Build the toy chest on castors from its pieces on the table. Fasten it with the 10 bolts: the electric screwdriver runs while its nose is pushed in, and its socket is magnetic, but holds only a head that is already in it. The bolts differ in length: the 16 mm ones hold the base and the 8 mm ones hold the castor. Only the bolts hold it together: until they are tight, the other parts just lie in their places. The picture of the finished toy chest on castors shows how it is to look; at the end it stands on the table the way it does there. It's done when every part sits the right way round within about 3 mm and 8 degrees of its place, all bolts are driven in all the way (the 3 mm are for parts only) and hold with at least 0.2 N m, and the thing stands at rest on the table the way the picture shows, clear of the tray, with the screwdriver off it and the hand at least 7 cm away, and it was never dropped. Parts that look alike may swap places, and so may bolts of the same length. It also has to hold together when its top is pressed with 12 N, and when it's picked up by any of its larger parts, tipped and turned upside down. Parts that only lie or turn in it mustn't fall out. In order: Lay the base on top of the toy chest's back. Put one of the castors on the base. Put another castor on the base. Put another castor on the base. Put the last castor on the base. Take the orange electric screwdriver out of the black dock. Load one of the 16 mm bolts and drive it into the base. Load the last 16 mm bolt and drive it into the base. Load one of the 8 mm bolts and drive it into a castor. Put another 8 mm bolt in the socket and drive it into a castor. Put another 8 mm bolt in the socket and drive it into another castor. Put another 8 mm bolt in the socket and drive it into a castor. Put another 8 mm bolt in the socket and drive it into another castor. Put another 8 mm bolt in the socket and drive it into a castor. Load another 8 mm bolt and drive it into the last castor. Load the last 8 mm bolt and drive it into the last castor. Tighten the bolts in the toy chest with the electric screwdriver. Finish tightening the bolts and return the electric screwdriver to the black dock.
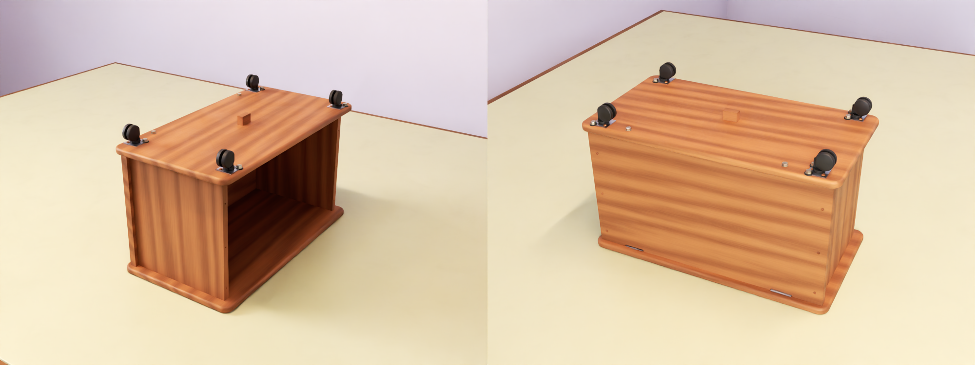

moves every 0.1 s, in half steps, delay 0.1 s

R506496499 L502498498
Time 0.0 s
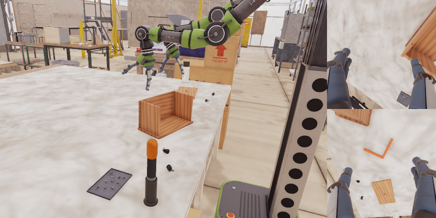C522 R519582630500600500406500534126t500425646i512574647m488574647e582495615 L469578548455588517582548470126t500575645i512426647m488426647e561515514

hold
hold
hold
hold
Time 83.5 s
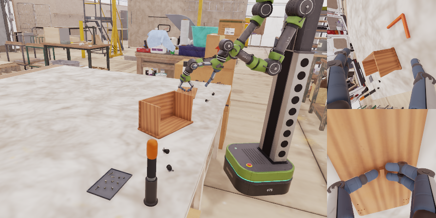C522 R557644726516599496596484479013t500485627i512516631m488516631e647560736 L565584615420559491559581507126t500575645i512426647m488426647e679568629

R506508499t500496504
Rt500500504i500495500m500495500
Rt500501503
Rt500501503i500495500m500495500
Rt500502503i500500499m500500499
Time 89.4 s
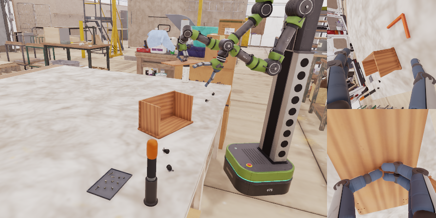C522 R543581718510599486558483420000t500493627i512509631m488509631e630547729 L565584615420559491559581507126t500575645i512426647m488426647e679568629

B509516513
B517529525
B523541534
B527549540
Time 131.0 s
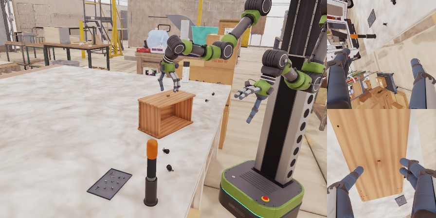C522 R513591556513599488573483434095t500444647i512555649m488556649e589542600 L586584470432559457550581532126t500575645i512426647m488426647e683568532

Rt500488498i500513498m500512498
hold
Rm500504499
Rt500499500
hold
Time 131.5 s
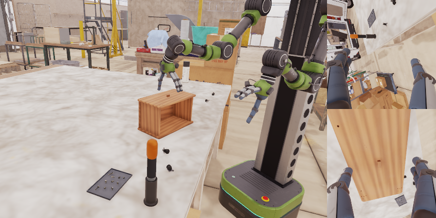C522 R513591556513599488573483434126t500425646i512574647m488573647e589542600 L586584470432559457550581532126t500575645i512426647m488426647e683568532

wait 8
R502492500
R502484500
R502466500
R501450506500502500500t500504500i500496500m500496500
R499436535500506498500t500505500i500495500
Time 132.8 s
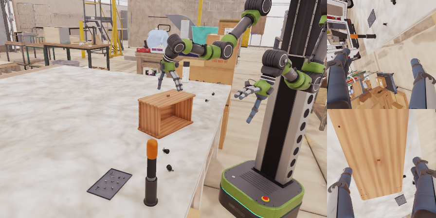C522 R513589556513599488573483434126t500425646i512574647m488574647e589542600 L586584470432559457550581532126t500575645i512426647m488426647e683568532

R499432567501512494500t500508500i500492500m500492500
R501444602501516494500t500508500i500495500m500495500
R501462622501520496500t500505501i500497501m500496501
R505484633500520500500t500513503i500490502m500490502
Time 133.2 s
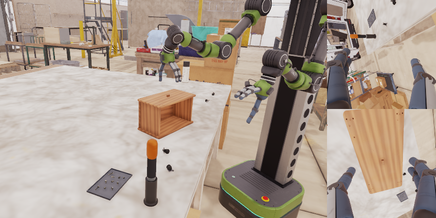C522 R512578565514598488569482430115t500434646i512566647m488565647e588543604 L586584470432559457550581532126t500575645i512426647m488426647e683568532

R507500634500520502500t500514502i500488502m500488502
R507516630500520502500t500519502i500485502m500485502
R504530625502520498500t500514500i500489500m500488500
R503544623503522493500t500513498i500489499m500489499
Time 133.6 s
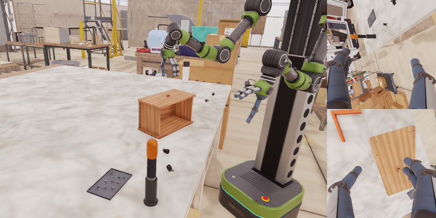C522 R513577587511598486560482422088t500449649i512554649m488554649e591550615 L586584470432559457550581532126t500575645i512426647m488426647e683568532

R503556621505522485500t500509497i500491498m500491498
R501568618507526477500t500514496i500486497m500486497
R498576614508526471500t500517495i500481496m500482496
R497584607508526471500t500520494i500479496m500479496
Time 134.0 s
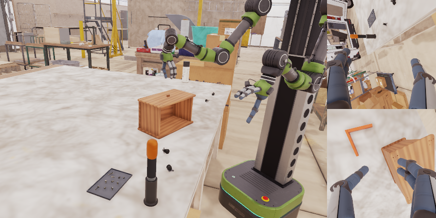C522 R514586608517598486548479415058t500465646i512540647m488540647e592554624 L586584470432559457550581532126t500575645i512426647m488426647e683568532

R500588604507524477500t500516496i500483497m500483497
R503596598505520483500t500508499i500490499
R502598592504518489500t500488505i500506503m500506503
R502596582503516493500t500486505i500509503
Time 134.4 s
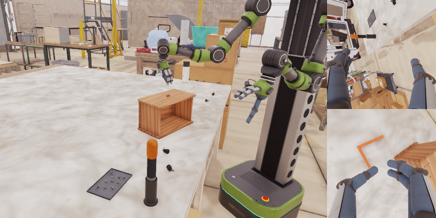C522 R514601626530594486531476408017t500485641i512519644m488518644e588552631 L586584470432559457550581532126t500575645i512426647m488426647e683568532

R503588570503514494500t500489503
R504570554503510496500
R505548536502506498500m500502500
R504522519
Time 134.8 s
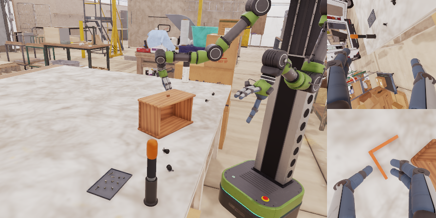C522 R514617639533593484522476405038t500471646i512527647m488527647e585550636 L586584470432559457550581532126t500575645i512426647m488426647e683568532

hold
hold
R502498500
hold
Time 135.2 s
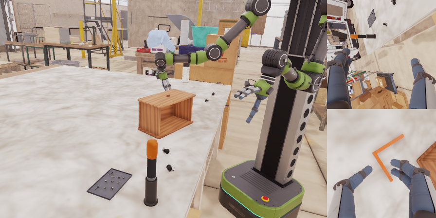C522 R514620641533593484521477405040t500471646i512528647m488528647e585550637 L586584470432559457550581532126t500575645i512426647m488426647e683568532

hold
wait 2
B504504492
B511511477
B520519459
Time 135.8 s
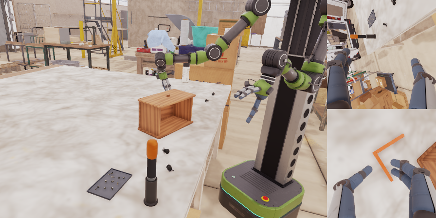C522 R514620642533593484521477405040t500471646i512528647m488528647e585550637 L585584471432559457550581532126t500575645i512426647m488426647e682568532

B527525446
B533530437
B535531433
B534530434
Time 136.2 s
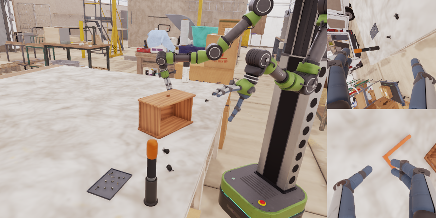C522 R518620654530593480507477403040t500471646i512528647m488528647e587549639 L563584474426559468554581524126t500575645i512426647m488426647e668568520

B529527440
B523522452
R506498503 B515514468
B507506485
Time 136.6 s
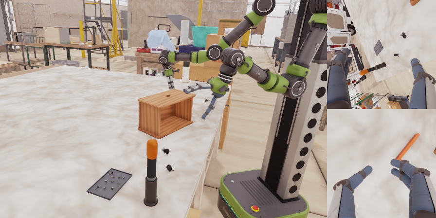C522 R524620667527593475490477403040t500471646i512528647m488528647e590550641 L537584481422559481558580515126t500575645i512426647m488426647e649568510

B504507488
B507516476
B514527458
B519536445
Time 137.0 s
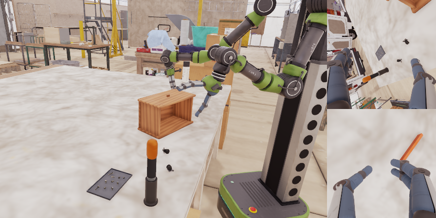C522 R528621672525593473484476404040t500471646i512528647m488528647e592550641 L531583486421559485558581511126t500575645i512426647m488426647e644569507

B522542436
B523543433
B523541435
B520535443
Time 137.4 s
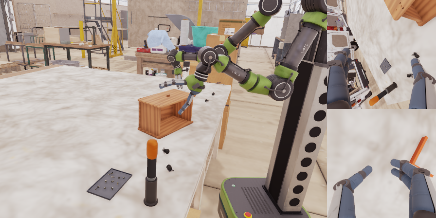C522 R541620678520593470467477408040t500471646i512528647m488528647e599550638 L511584495420559500559580501126t500575645i512426647m488426647e626568497

B514527456
B508516474
hold
hold
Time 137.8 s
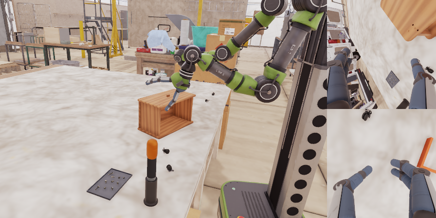C522 R553620683516593467456477413040t500471646i512528647m488528647e605550635 L499584505420559510559580493126t500575645i512426647m488426647e613568491

hold
hold
hold
hold
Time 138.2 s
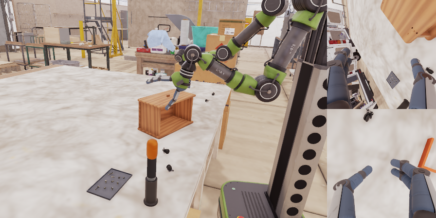C522 R553620684515593467456477414040t500471646i512528647m488528647e605550635 L499584506420559510559581493126t500575645i512426647m488426647e613568492

hold
hold
hold
hold
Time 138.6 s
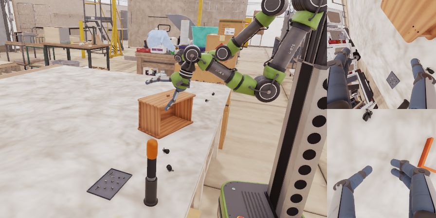C522 R553620683516593467456477413040t500471646i512528647m488528647e605550635 L499584505420559510559581493126t500575645i512426647m488426647e613568491

hold
hold
hold
hold
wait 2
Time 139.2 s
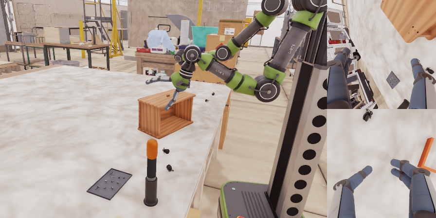C522 R553620683516593467456477413040t500471646i512528647m488528647e605550635 L499584506420559510559581493126t500575645i512426647m488426647e613568491

R508498502502502500500
R517498505504504501500
R537500517508510502500
R561504532512518502500
R582506549516526503500
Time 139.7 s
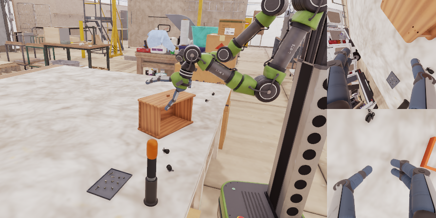C522 R556621685514594469453479414040t500471646i512528647m488528647e607551634 L499584506420559510559581493126t500575645i512426647m488426647e613568491

R598502562520534504500
R605500569524536503500
R608500574526538503500
R610504574526538503500
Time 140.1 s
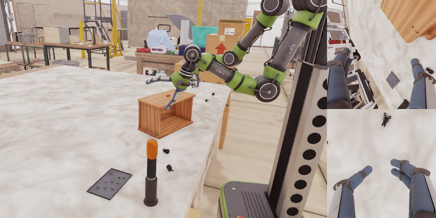C522 R572621696507597478437487423040t500471646i512528647m488528647e617557633 L499584506420559510559581493126t500575645i512426647m488426647e613568491

R616504572526538503500
R619506568526538503500
R613506567524536503500
R591512556522530502500
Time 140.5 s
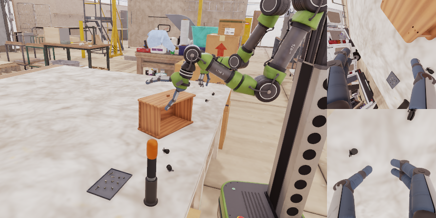C522 R592622709501600492422496438040t500471646i512528647m488528647e627562633 L499584506420559510559581493126t500575645i512426647m488426647e613568491

R560526538514520501500
R531534518508510500500
R511532504
R504522499502502500500
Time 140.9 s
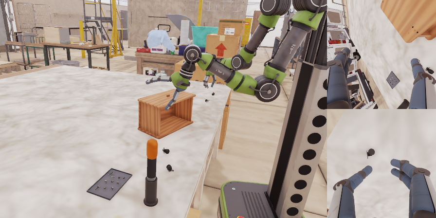C522 R602627715500600500415500447040t500471646i512528647m488528647e632563633 L499584506420559510559581493126t500575645i512426647m488426647e613568491

hold
hold
hold
hold
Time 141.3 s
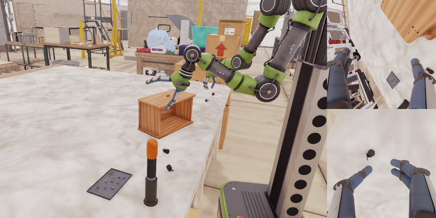C522 R602629715500600500415500448040t500471646i512528647m488528647e632563633 L499584506420559510559581493126t500575645i512426647m488426647e613568492

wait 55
R503500496
R505508493500504500500
R508520489500506500500
R510534490500508500500
